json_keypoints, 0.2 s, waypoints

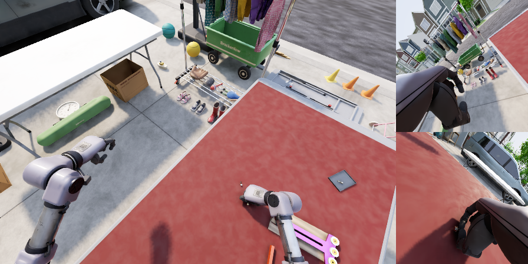R 369 -245 760, 0 1 -100, 47 88 0, 0, tips 16 39 108, 21 51 109, 5 45 62, -12 43 56, -28 40 51. L 509 359 1028, 26 0 -97, -91 35 -24, 9, tips 16 -29 108, 22 -63 110, 5 -43 74, -11 -40 66, -27 -37 59. Base. Head 0 58. Camera 229 0 1627, 53 0 -85, 0 -100 0
{"right": {"points": [369.2, -246.2, 880.1, 364.3, -254.3, 760.1, 373.7, -236.7, 760.2], "thumb": [15.7, 38.8, 107.8], "index": [21.2, 51.2, 109.4], "middle": [5.0, 45.0, 62.4], "ring": [-11.8, 43.1, 55.6], "little": [-27.7, 40.2, 50.8]}, "left": {"points": [478.2, 359.2, 1143.6, 495.9, 364.0, 1024.1, 522.5, 353.8, 1031.3], "thumb": [15.7, -29.1, 108.4], "index": [22.4, -63.5, 109.7], "middle": [5.0, -43.5, 74.2], "ring": [-11.3, -40.1, 66.1], "little": [-27.0, -37.3, 59.1]}, "base": [0.0, 0.0, 0.000], "head": [-0.001, 1.012]}

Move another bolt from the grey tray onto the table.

{"right": {"points": [368.4, -246.5, 876.9, 363.2, -254.4, 756.8, 372.6, -236.8, 756.9], "thumb": [16.6, 40.4, 107.6], "index": [21.2, 46.2, 106.3], "middle": [5.0, 44.0, 65.8], "ring": [-11.8, 41.9, 59.6], "little": [-27.8, 39.2, 53.4]}, "left": {"points": [478.1, 359.4, 1143.6, 496.0, 364.1, 1024.2, 522.1, 354.1, 1031.1], "thumb": [15.8, -29.9, 108.4], "index": [23.0, -63.5, 109.7], "middle": [5.0, -43.5, 73.7], "ring": [-11.4, -40.2, 65.6], "little": [-27.2, -37.3, 59.1]}, "base": [0.1, -0.4, 0.000], "head": [0.001, 1.012]}
